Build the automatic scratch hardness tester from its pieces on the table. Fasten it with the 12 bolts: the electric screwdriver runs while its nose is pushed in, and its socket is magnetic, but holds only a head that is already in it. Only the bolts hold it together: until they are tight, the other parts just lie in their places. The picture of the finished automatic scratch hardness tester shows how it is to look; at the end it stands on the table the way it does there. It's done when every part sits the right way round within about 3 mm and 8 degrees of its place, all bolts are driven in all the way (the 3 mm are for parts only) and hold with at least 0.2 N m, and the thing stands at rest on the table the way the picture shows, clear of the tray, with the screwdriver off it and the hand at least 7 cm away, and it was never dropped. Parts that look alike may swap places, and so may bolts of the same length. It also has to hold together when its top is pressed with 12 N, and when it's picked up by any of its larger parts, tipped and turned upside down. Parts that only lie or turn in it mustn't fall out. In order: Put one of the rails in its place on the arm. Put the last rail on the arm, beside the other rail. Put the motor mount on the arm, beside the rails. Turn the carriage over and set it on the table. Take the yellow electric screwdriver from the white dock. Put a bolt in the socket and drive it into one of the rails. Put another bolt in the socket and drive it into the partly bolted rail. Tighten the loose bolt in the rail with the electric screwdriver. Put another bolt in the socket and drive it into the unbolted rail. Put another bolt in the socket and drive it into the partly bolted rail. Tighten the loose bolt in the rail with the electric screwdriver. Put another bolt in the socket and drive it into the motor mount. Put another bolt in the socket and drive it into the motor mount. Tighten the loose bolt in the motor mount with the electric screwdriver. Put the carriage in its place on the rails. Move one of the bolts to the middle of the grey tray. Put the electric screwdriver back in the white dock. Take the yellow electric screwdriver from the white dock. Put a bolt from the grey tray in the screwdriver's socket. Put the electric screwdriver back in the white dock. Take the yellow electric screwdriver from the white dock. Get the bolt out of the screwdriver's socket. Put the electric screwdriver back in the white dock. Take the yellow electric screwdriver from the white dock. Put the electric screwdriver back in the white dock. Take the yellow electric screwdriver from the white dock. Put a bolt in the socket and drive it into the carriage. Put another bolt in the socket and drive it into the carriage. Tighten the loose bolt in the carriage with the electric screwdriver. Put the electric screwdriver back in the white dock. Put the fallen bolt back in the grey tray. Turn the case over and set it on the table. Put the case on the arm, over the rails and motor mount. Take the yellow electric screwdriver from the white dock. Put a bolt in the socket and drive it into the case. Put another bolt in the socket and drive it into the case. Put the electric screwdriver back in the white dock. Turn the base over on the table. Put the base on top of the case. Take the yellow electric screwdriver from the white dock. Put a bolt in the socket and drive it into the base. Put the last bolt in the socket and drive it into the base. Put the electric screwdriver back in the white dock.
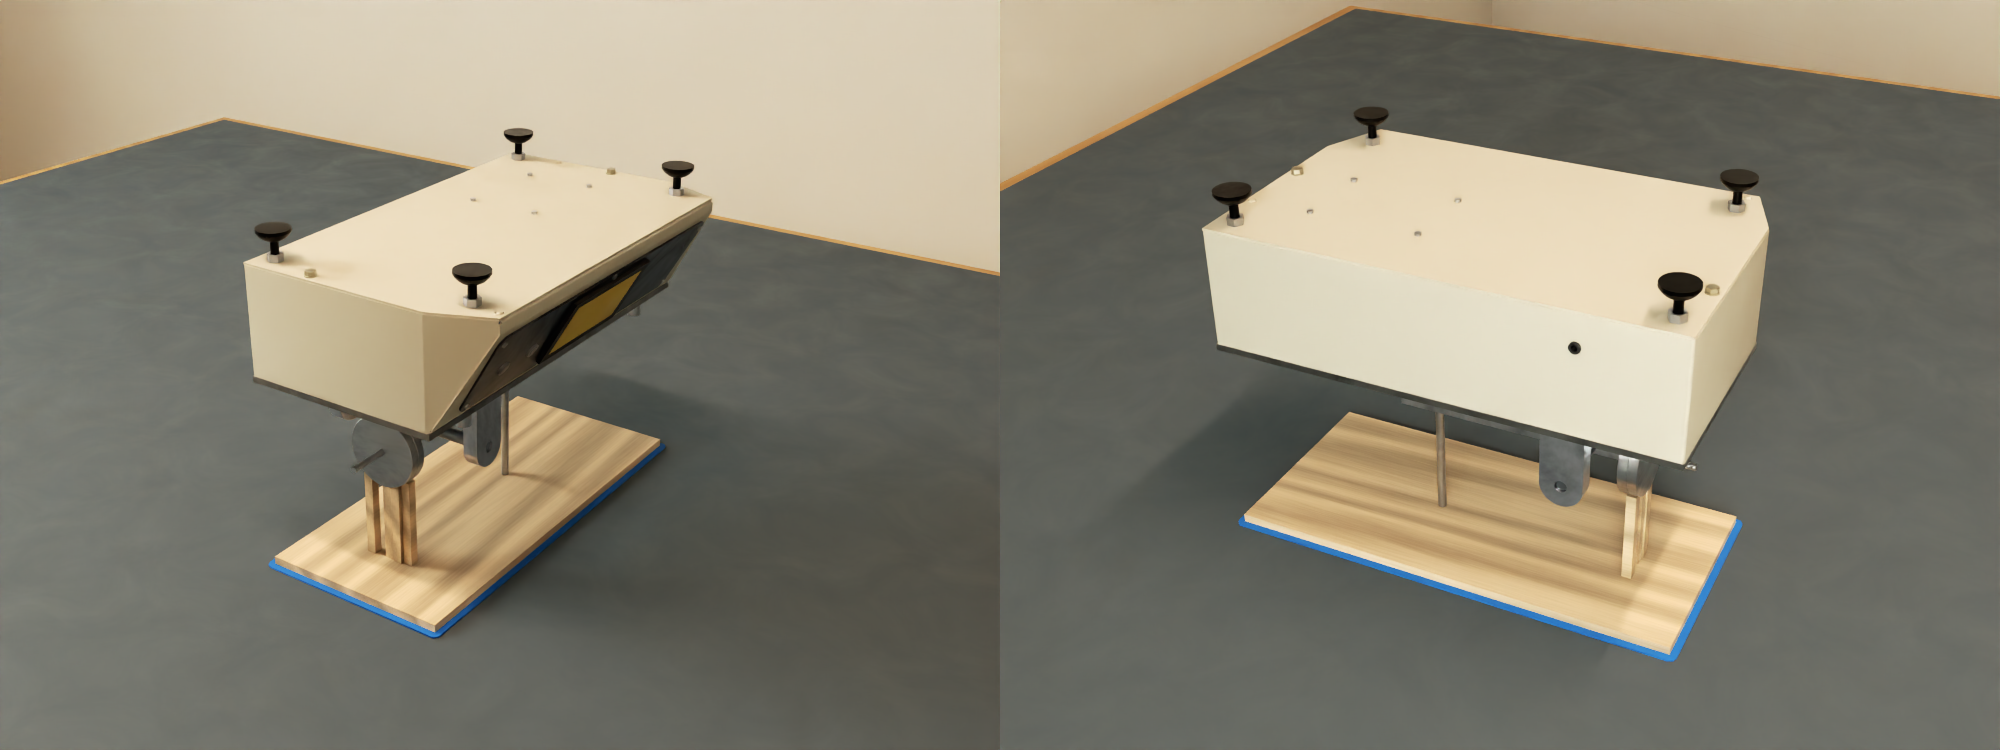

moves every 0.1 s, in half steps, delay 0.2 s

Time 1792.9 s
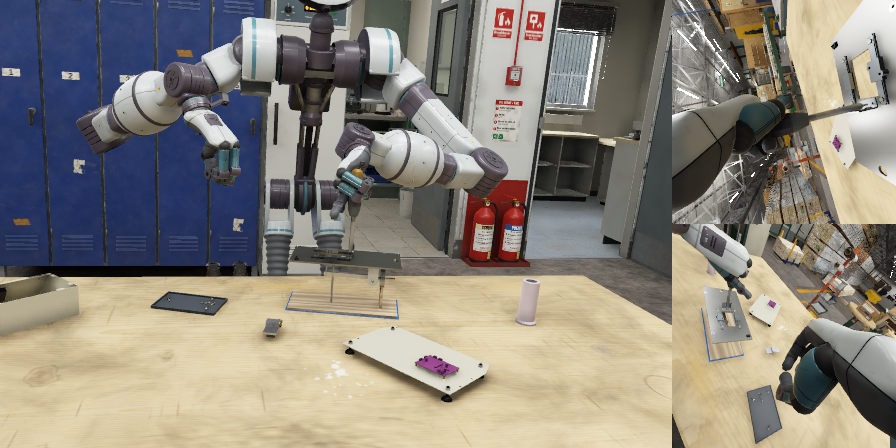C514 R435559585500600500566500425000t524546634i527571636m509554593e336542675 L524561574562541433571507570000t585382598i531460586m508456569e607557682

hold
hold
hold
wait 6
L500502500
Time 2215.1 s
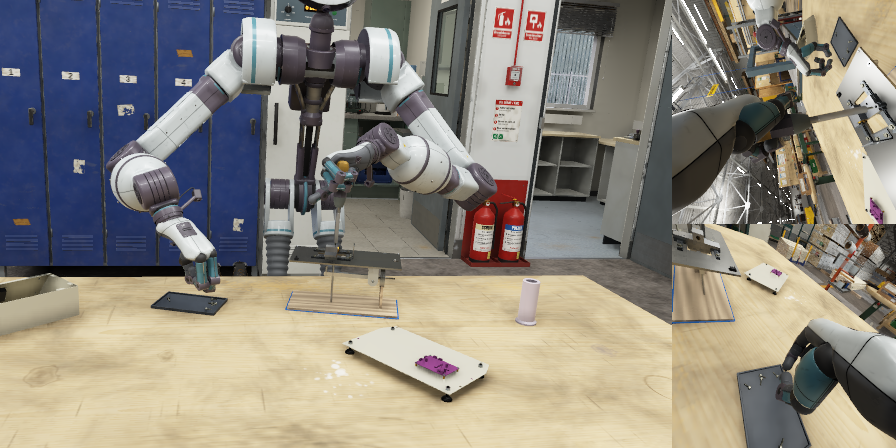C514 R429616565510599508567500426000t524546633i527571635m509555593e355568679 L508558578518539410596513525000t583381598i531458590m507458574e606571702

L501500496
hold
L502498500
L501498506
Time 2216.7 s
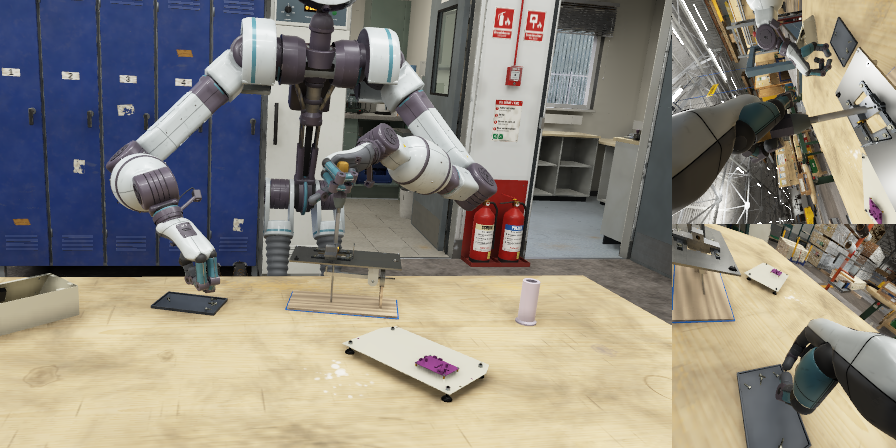C514 R429616565510599508567500426000t524546633i527571635m509555593e355568679 L508558578518539410596513525000t583381598i531458590m507458574e606571702

L500502498
hold
L500502500
hold
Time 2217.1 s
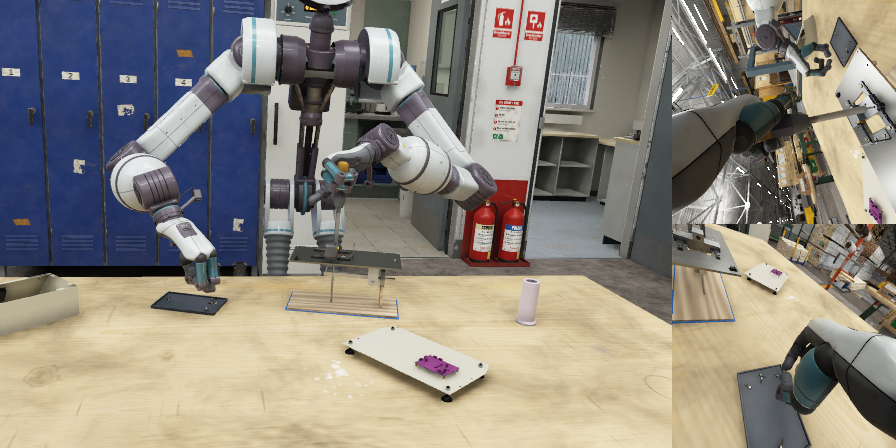C514 R429616565510599508567500426000t524546633i527571635m509555593e355568679 L508558578518539410596513525000t583381598i531458590m507458574e606571702

hold
L500502500
hold
hold
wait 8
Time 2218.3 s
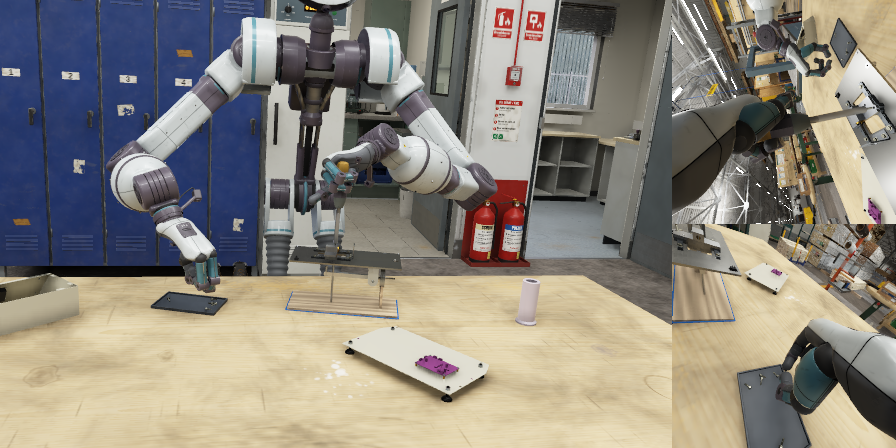C514 R429616565510599508567500426000t524546633i527571635m509555593e355568679 L508558578518539410596513525000t583381598i531458590m507458574e606571702

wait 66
L500498498
L498496498
L494496497
L494498499
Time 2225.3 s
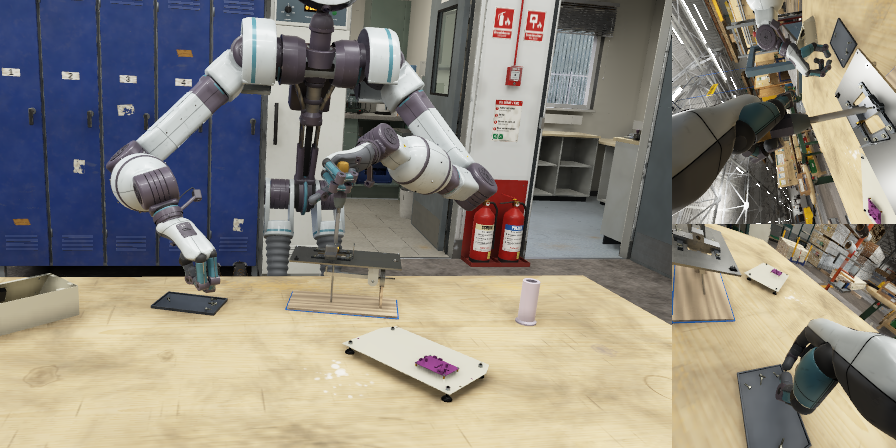C514 R429616565510599508567500426000t524546633i527571635m509555593e355568679 L508558578518539410596513525000t583381598i531458590m507458574e606571702

L496500499500500498500
L500500502
L501500504500500500500
L502500502
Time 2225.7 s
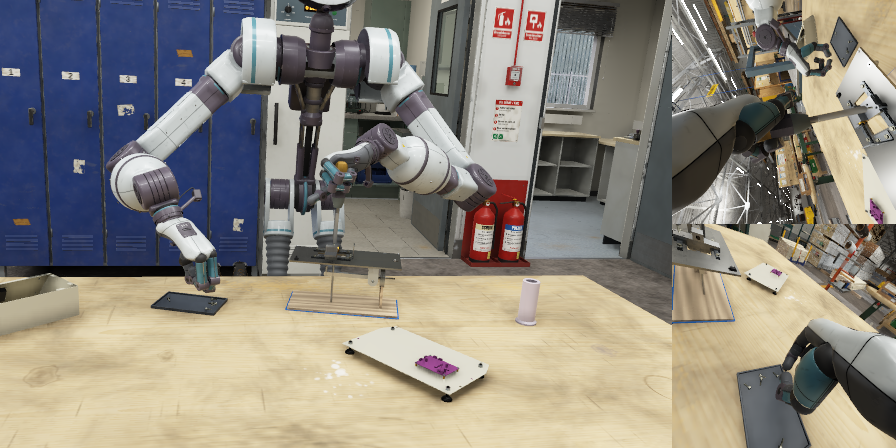C514 R429616565510599508567500426000t524546633i527571635m509555593e355568679 L507558578518539410596512525000t583381598i531458590m507458574e606571701

L499500496
hold
L502500500
L503500505
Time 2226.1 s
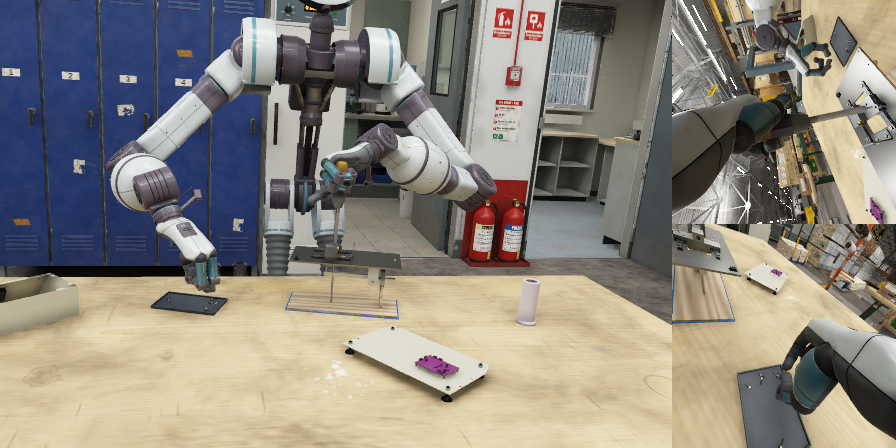C514 R429616565510599508567500426000t524546633i527571635m509555593e355568679 L507558578519538410596512525000t583381598i531458590m507458574e606571701

L498500502
L494500499
L498500498
L504500501
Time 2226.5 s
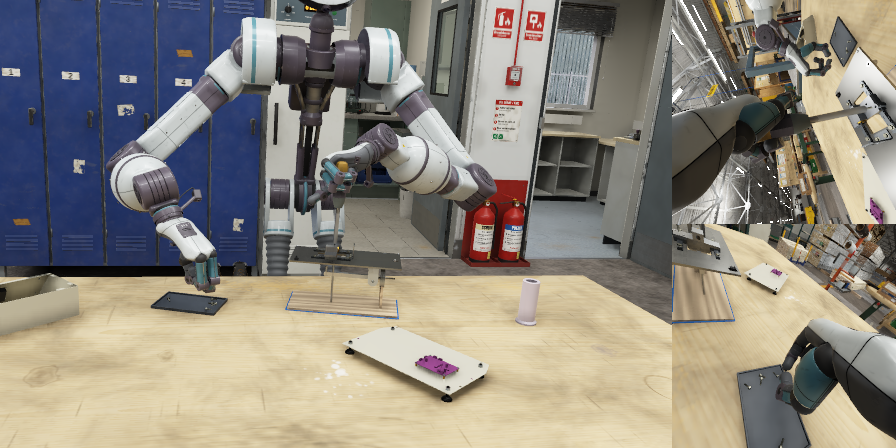C514 R429616565510599508567500426000t524546633i527571635m509555593e355568679 L507558578518538410596512525000t583381598i531458589m507458574e606571701

L502500502
L498500502
L498500498
L501500496
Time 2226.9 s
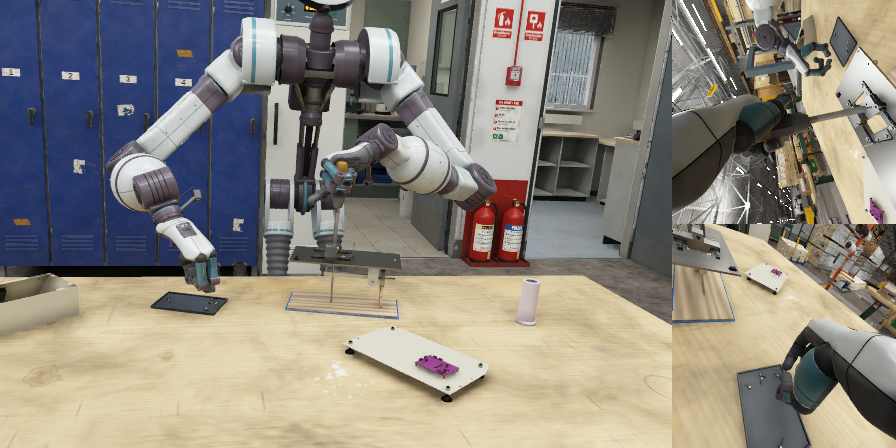C514 R429616565510599508567500426000t524546633i527571635m509555593e355568679 L507558578518539410596512525000t583381598i531458589m507458574e606571701

L500500502
L499500506
L500500502
hold
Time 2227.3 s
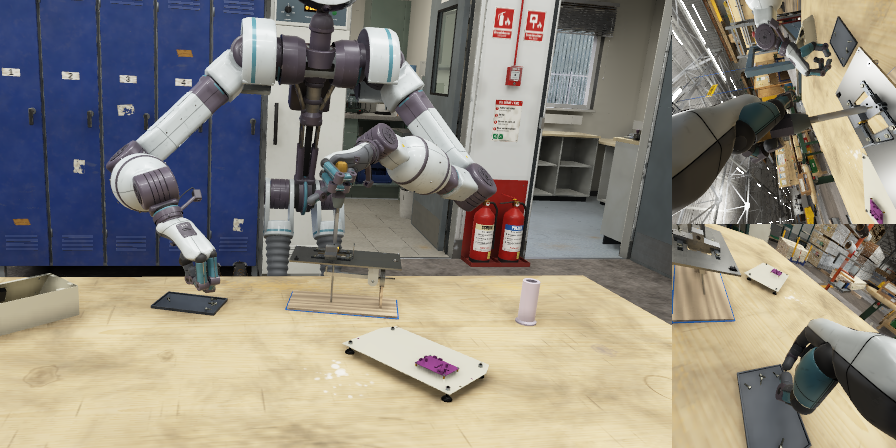C514 R429616565510599508567500426000t524546633i527571635m509555593e355568679 L507558578518539410596512525000t583381598i531458589m507458574e606571701

L500502498
hold
hold
hold
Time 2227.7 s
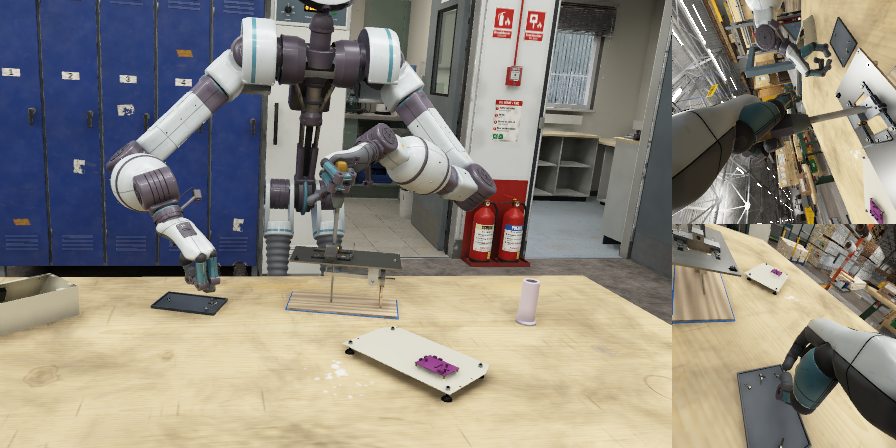C514 R429616565510599508567500426000t524546633i527571635m509555593e355568679 L507558578518539410596512525000t583381598i531458589m507458574e606571701

hold
hold
hold
hold
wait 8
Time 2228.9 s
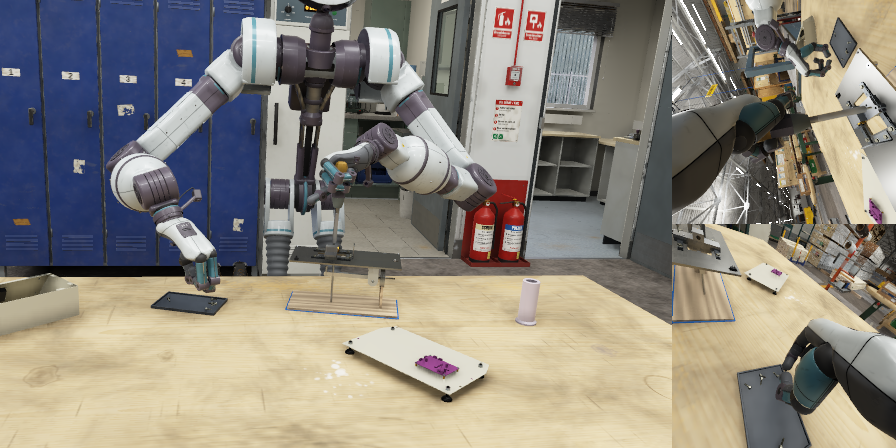C514 R429616565510599508567500426000t524546633i527571635m509555593e355568679 L507558578518539410596512525000t583381598i531458589m507458574e606571701

hold
hold
hold
hold
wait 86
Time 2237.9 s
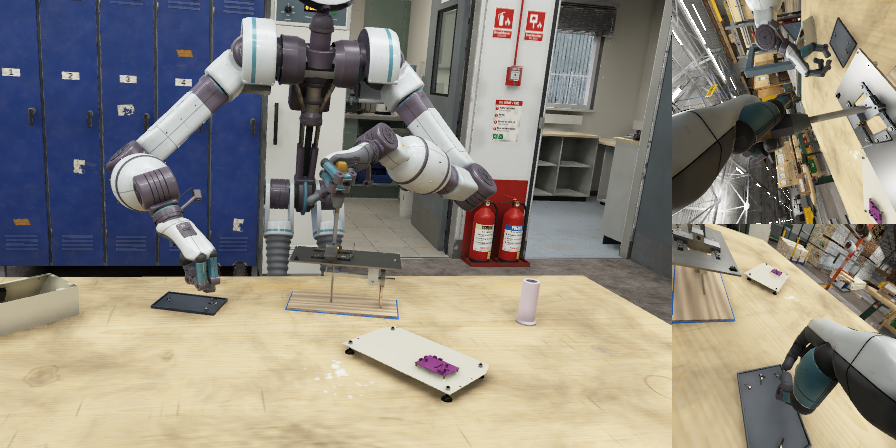C514 R429616565510599508567500426000t524546633i527571635m509555593e355568679 L507558578518539410596512525000t583381598i531458589m507458574e606571701

hold
hold
hold
hold
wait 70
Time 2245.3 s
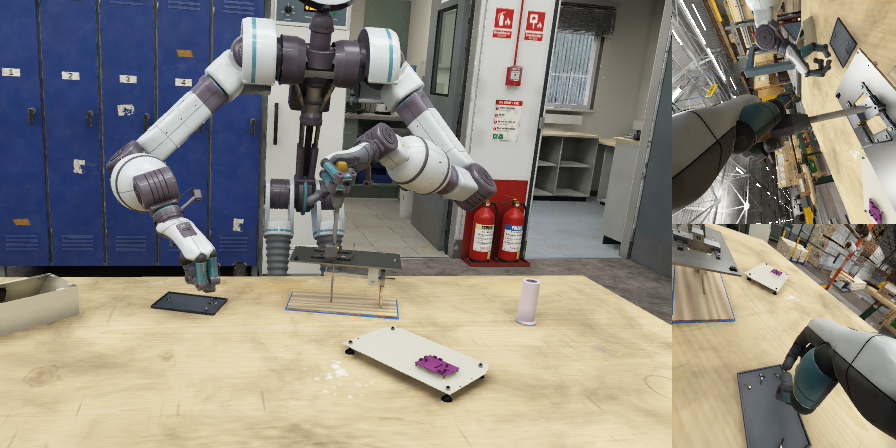C514 R429616565510599508567500426000t524546633i527571635m509555593e355568679 L507558578518539410596512525000t583381598i531458589m507458574e606571701

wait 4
L500500498
L500498500
L500494500
L500492500
L498492500
L498494502
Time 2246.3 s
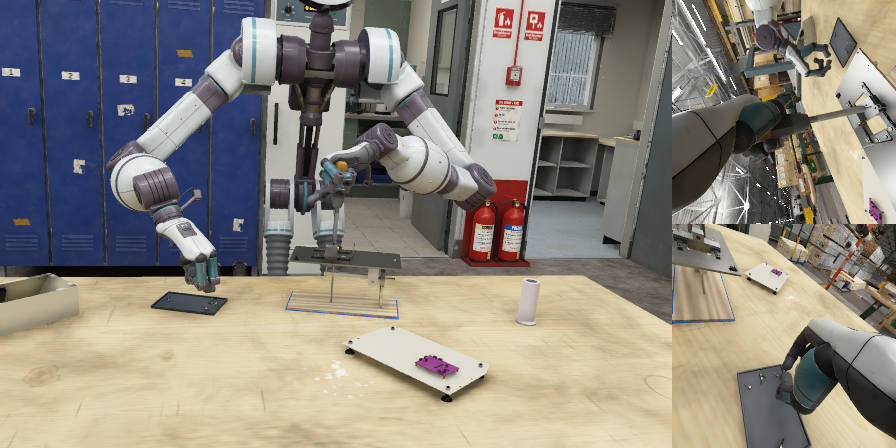C514 R429616565510599508567500426000t524546633i527571635m509555593e355568679 L507558578518539410596512525000t584381598i531458589m507458574e606571701

hold
hold
hold
hold
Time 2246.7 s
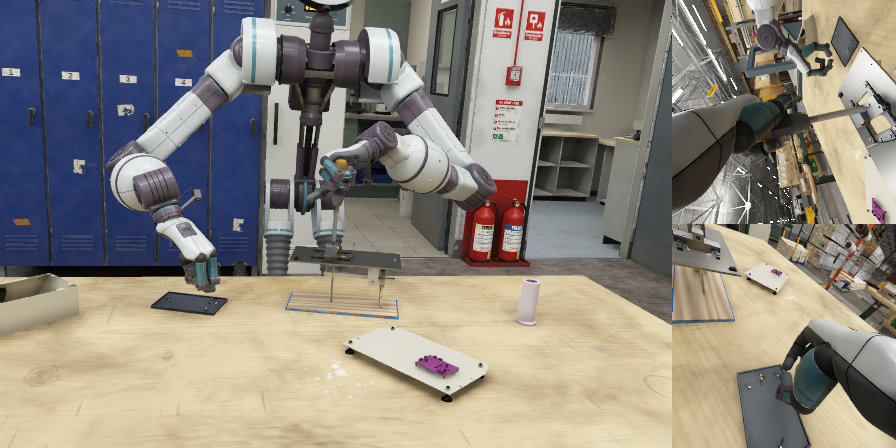C514 R429616565510599508567500426000t524546633i527571635m509555593e355568679 L507557578519538409596512525000t584381598i531458589m507458574e605571701

hold
hold
hold
hold
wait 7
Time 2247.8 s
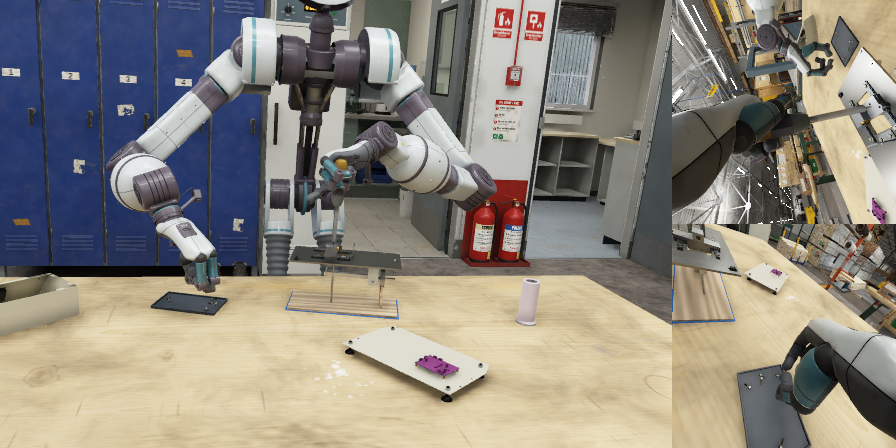C514 R429616565510599508567500426000t524546633i527571635m509555593e355568679 L507557578519538409596512525000t584381598i531458589m507458574e605571701

hold
hold
hold
hold
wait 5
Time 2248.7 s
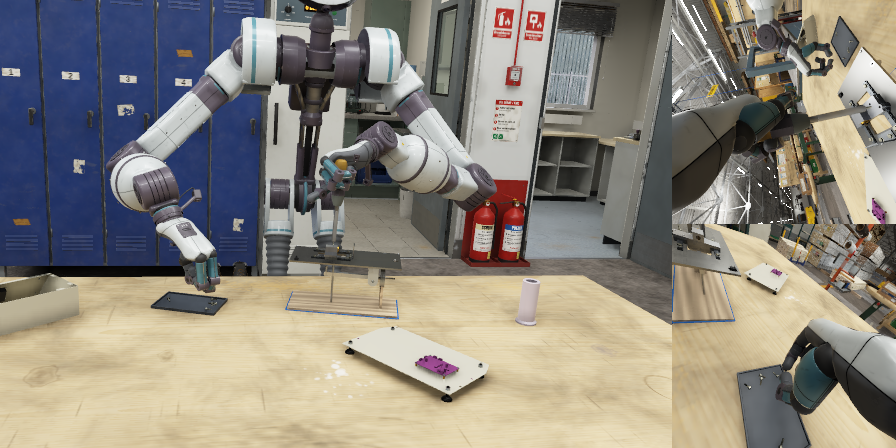C514 R429616565510599508567500426000t524546633i527571635m509555593e355568679 L507557578519538409596512525000t584381598i531458589m507458574e605571701

hold
hold
hold
hold
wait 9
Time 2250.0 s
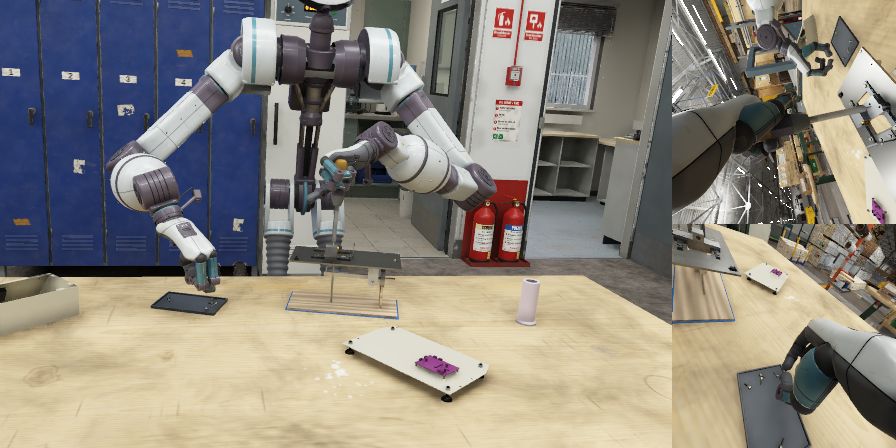C514 R429616565510599508567500426000t524546633i527571635m509555593e355568679 L507557578519538409596512525000t584381598i531458589m507458574e605571701

hold
hold
hold
hold
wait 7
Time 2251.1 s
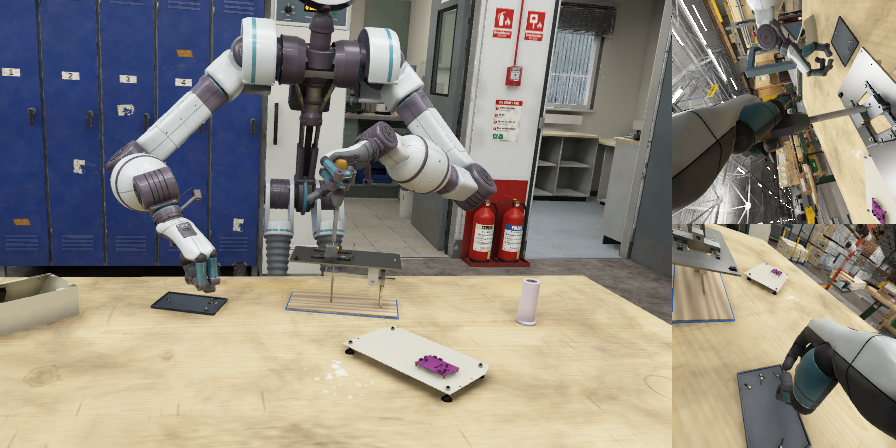C514 R429616565510599508567500426000t524546633i527571635m509555593e355568679 L507557578519538409596512525000t584381598i531458589m507458574e605571701

hold
hold
hold
hold
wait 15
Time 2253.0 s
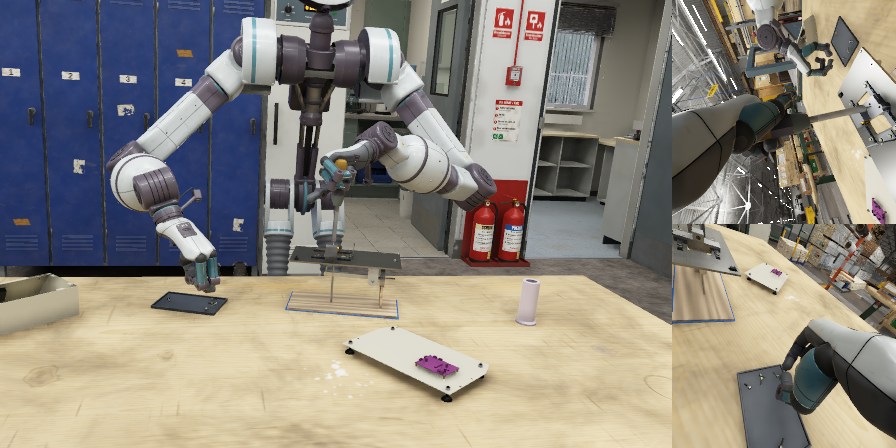C514 R429616565510599508567500426000t524546633i527571635m509555593e355568679 L507557578519538409596512525000t584381598i531458589m507458574e605571701

hold
hold
hold
hold
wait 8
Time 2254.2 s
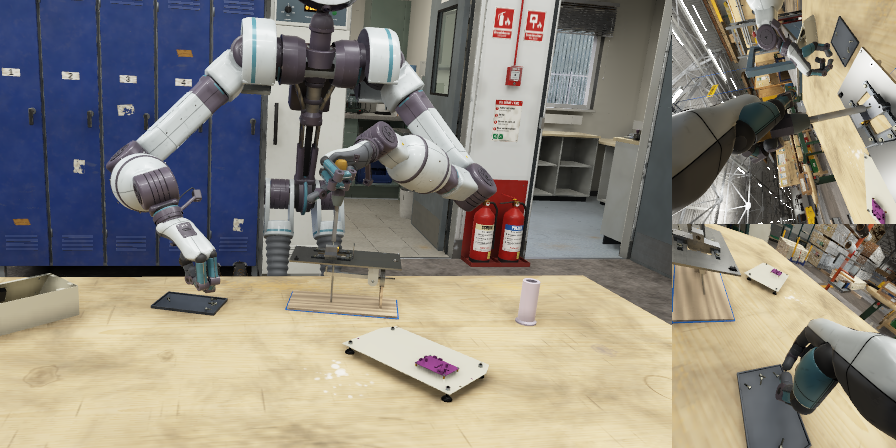C514 R429616565510599508567500426000t524546633i527571635m509555593e355568679 L507557578519538409596512525000t584381598i531458589m507458574e605571701

hold
hold
hold
hold
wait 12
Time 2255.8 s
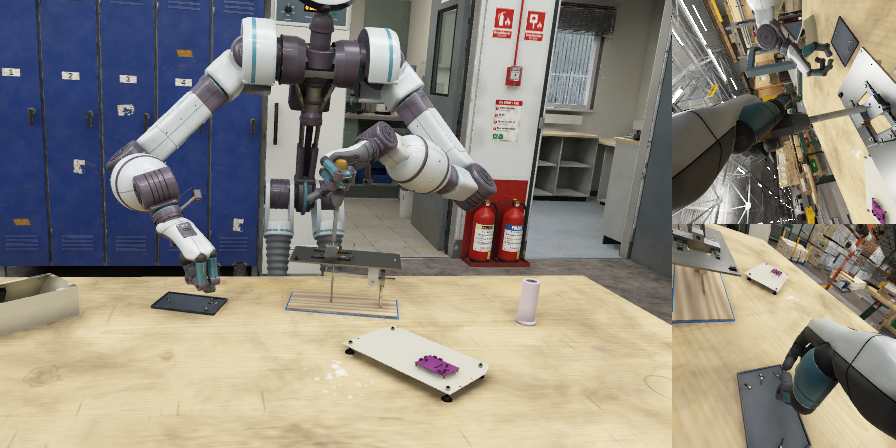C514 R429616565510599508567500426000t524546633i527571635m509555593e355568679 L507557578519538409596512525000t584381598i531458589m507458574e605571701

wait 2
L500500500
L498500500502500498500
L498502498
L496502497502500498500
L496504497
L498502498502500498500
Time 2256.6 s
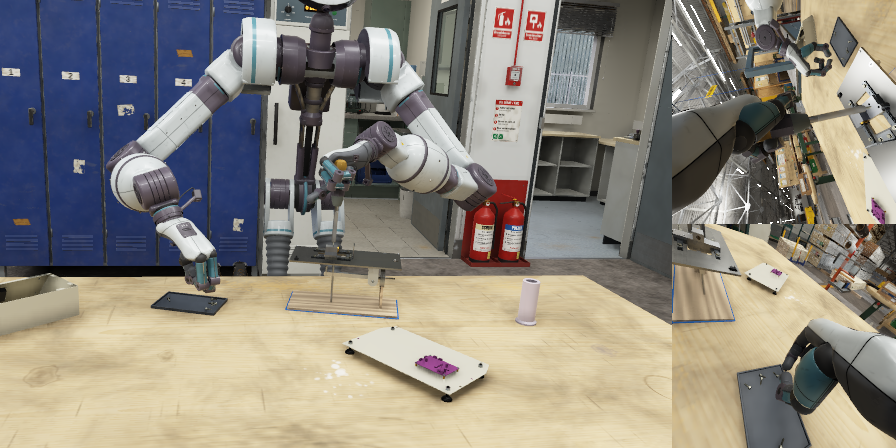C514 R429616565510599508567500426000t524546633i527571635m509555593e355568679 L507557578519538410596511525000t584381598i531458589m507458574e605571700

L500502500504500499500
L500500500
L498502500
hold
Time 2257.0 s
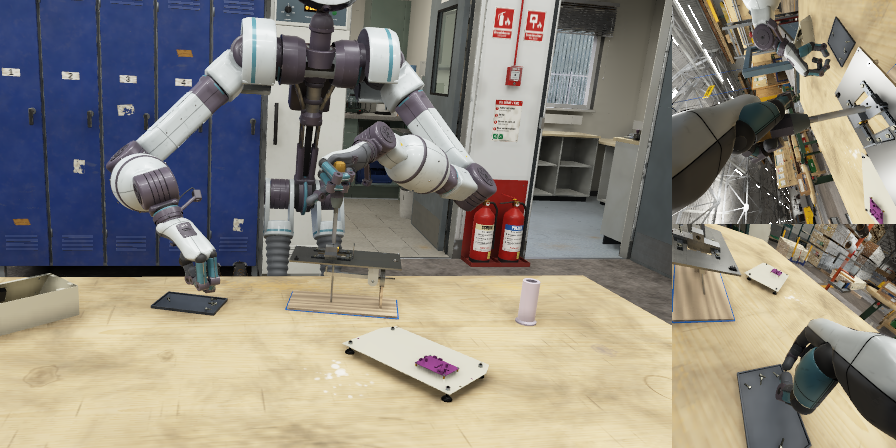C514 R429616565510599508567500426000t524546633i527571635m509555593e355568679 L506558577519539410596510525000t584381598i531458589m507458574e605571699

hold
hold
hold
hold
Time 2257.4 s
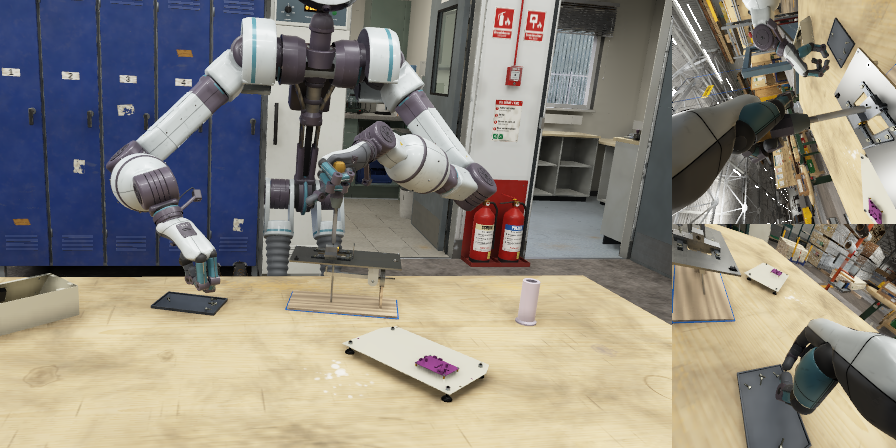C514 R429616565510599508567500426000t524546633i527571635m509555593e355568679 L506558577519540410596510525000t584381598i531458589m507458574e605570699

hold
hold
hold
hold
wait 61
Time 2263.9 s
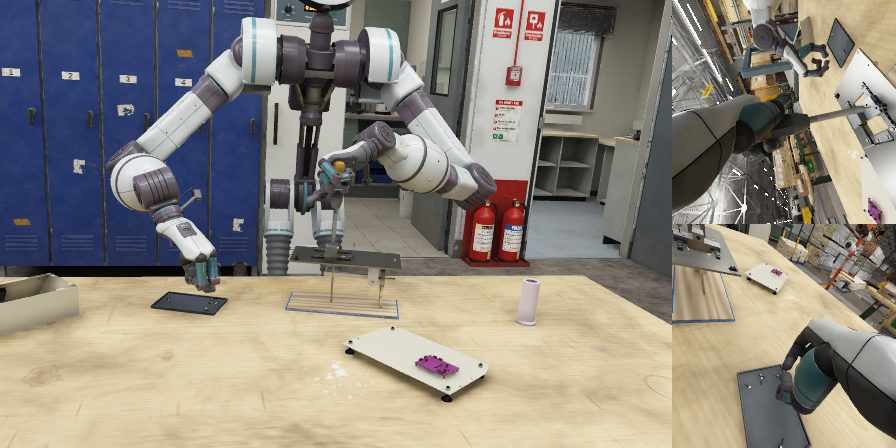C514 R429616565510599508567500426000t524546633i527571635m509555593e355568679 L506558577519540410596510525000t584381598i531458589m507458574e605570699

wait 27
L500498500
L502496500
L504494503
L505494505502500500500
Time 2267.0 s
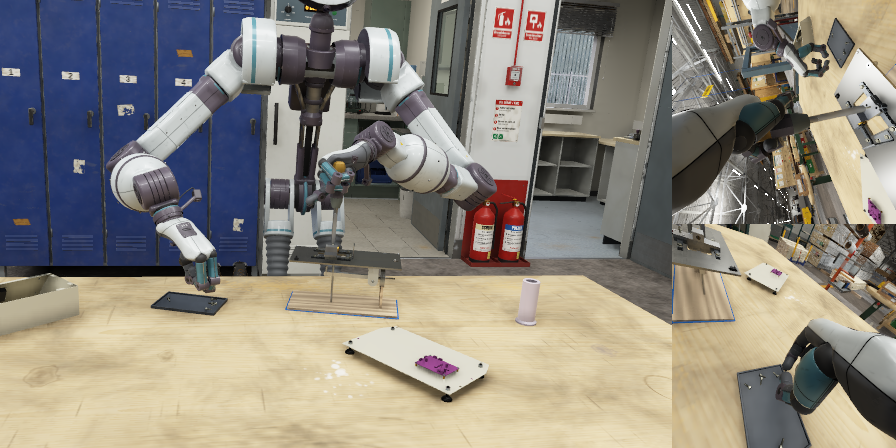C514 R429616565510599508567500426000t524546633i527571635m509555593e355568679 L506558577519540410596510525000t584381598i531458589m507458574e605570699

L507498507
L507502505
hold
L502502500
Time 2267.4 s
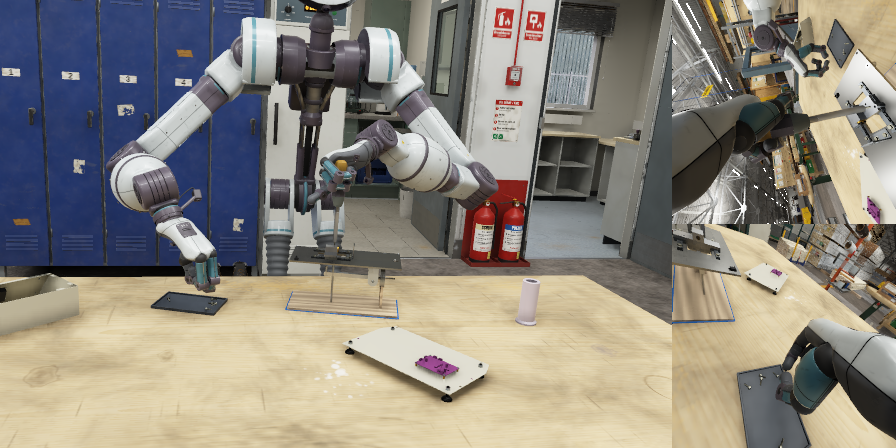C514 R429616565510599508567500426000t524546633i527571635m509555593e355568679 L507558578519541411596510525000t584381598i531458589m507458574e606570699

L502500502
L501500506
L500500502
L499500496
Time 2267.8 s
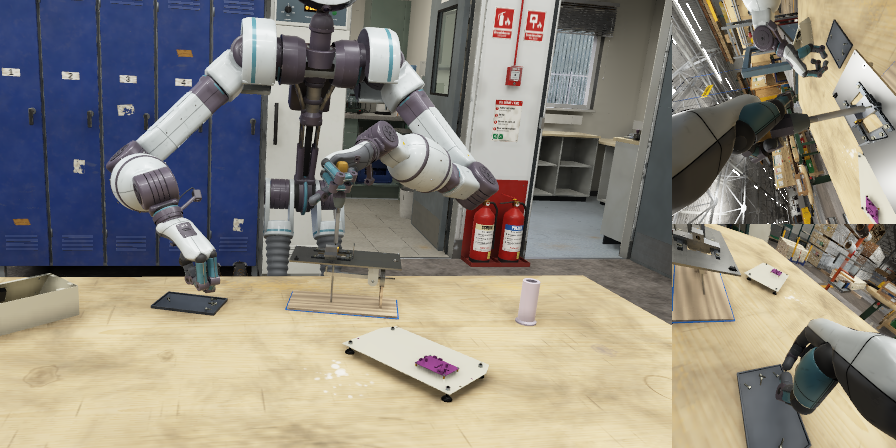C514 R429616565510599508567500426000t524546633i527571635m509555593e355568679 L508558579519541411596510525000t584381598i531458589m507458574e607570700

L501500496
L502500502
L500500502
L496500499
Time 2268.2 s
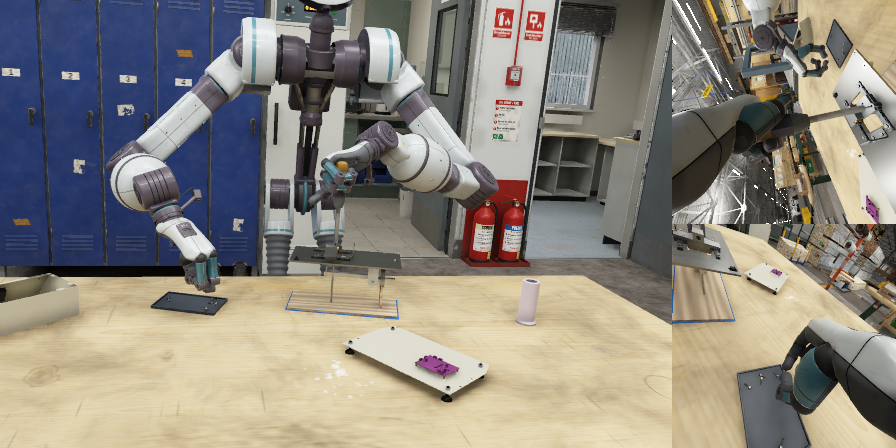C514 R429616565510599508567500426000t524546633i527571635m509555593e355568679 L508558578519541411596510525000t584381598i531458589m507458574e607570700

L498500498500500498500
L502500498
L502500500500500500500
L498502502
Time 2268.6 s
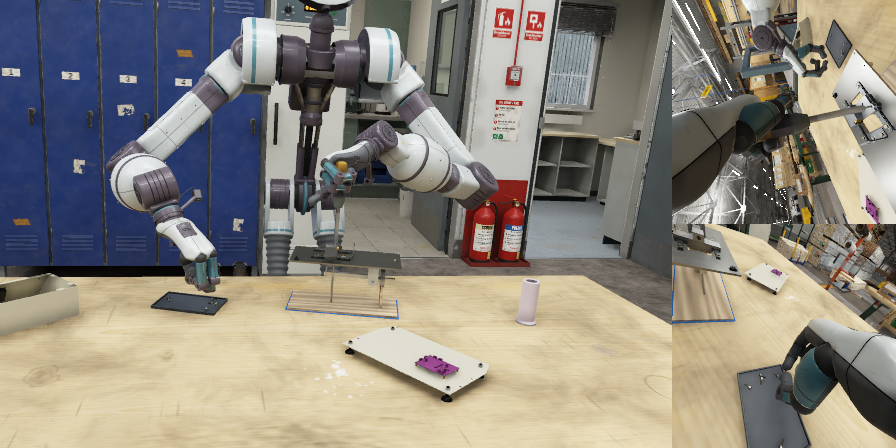C514 R429616565510599508567500426000t524546633i527571635m509555593e355568679 L507558578520540411596509525000t584381598i531458589m507458574e606570700

R500500500 L498500500
L501500496i501499493
L502500498
L501500504
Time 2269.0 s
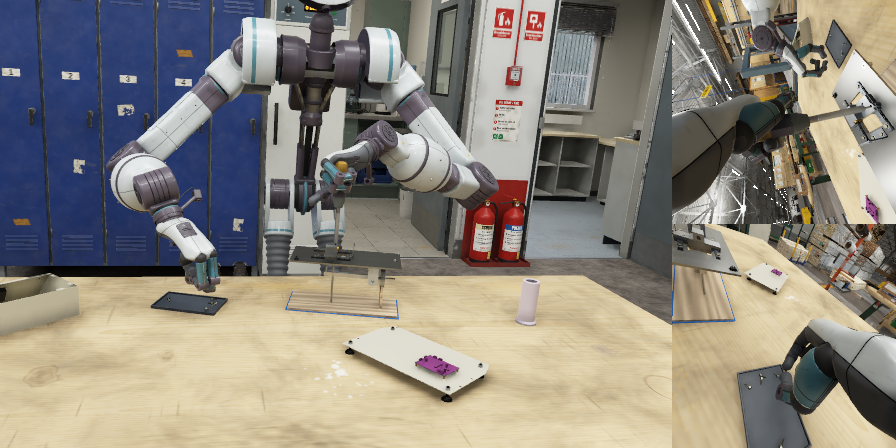C514 R429616565510599508567500426000t524546633i527571635m509555593e355568679 L507558578519541411596509525000t584381598i531458588m507458574e606570700

L499502504
L500502500i500499493
hold
L500504498
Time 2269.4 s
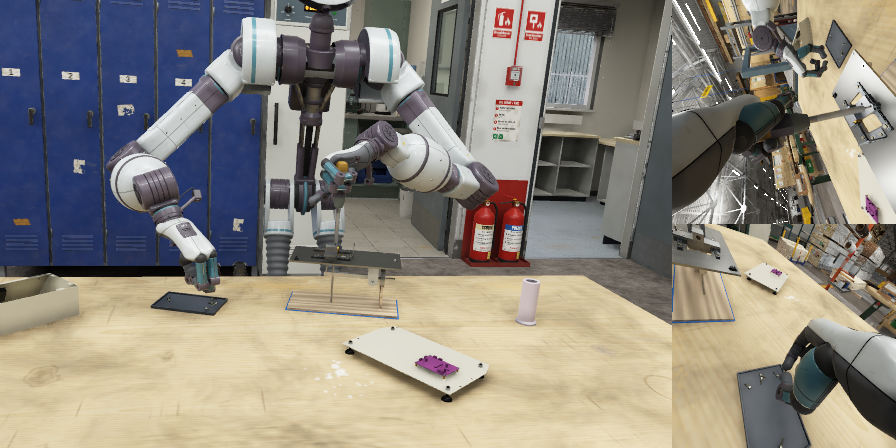C514 R429616565510599508567500426000t524546633i527571635m509555593e355568679 L508558579519540411596509525000t583381598i531458588m507458573e607570700

hold
hold
L500502500
hold
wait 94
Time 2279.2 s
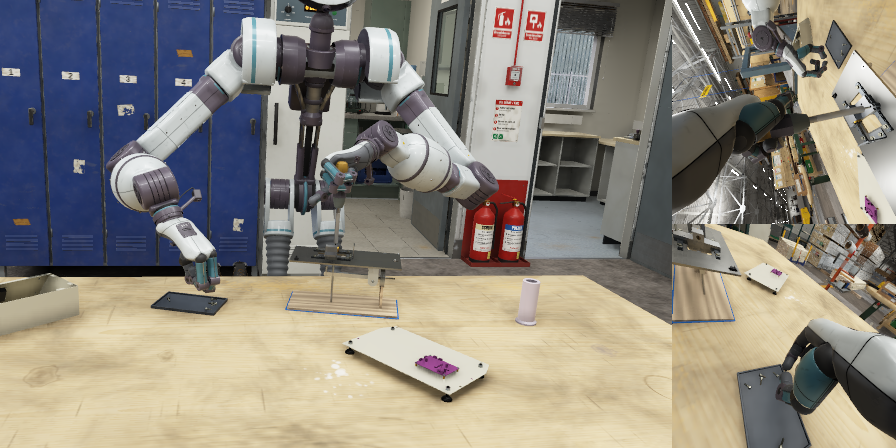C514 R429616565510599508567500426000t524546633i527571635m509555593e355568679 L508559579519541411596509525000t583381598i531458588m507458573e607569700

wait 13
L500502500
L500500500
L500498500
L500496500
hold
L500496500
L500496500
hold
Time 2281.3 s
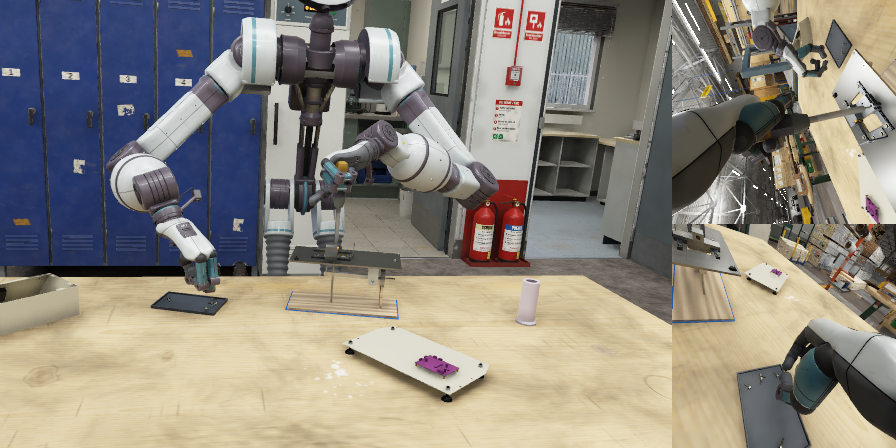C514 R429616565510599508567500426000t524546633i527571635m509555593e355568679 L508558578520540411596509525000t583381598i531458588m507458573e607570700

hold
hold
hold
hold
hold
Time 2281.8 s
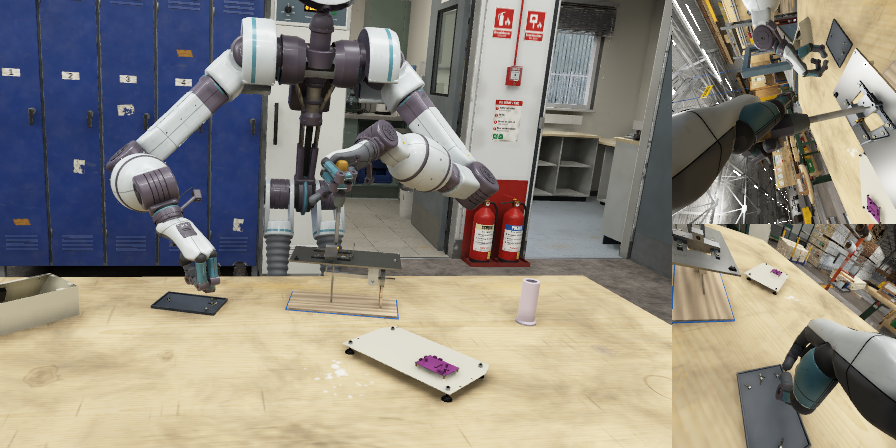C514 R429616565510599508567500426000t524546633i527571635m509555593e355568679 L508558578520540410596509525000t583381598i531458588m507458573e607569700

hold
hold
hold
hold
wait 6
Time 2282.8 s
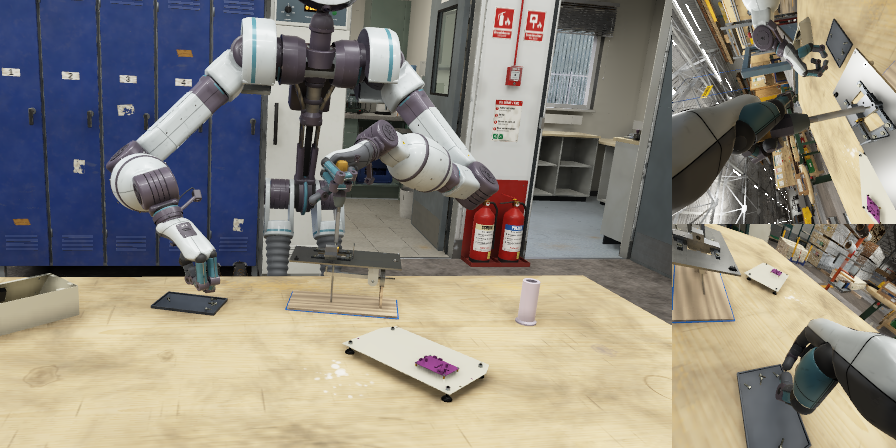C514 R429616565510599508567500426000t524546633i527571635m509555593e355568679 L508558578520540410596509525000t583381598i531458588m507458573e607569700

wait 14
L500500500502500500500
hold
hold
hold
hold
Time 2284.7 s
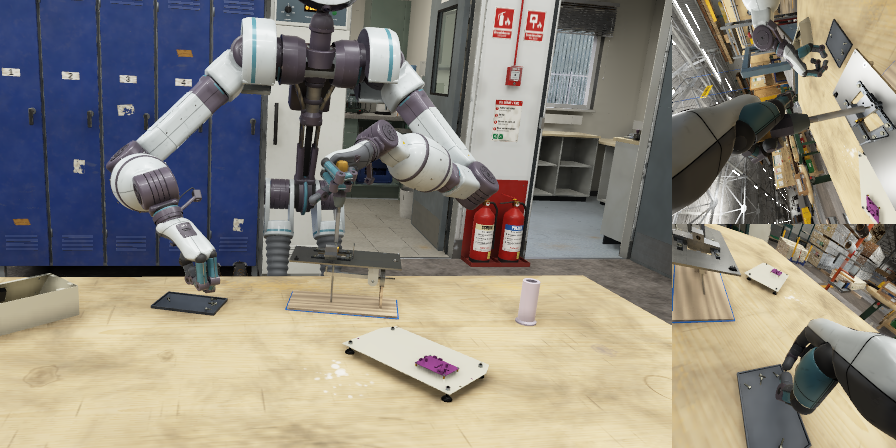C514 R429616565510599508567500426000t524546633i527571635m509555593e355568679 L508558578520540411596509525000t583381598i531458588m507458573e607569699

hold
hold
hold
hold
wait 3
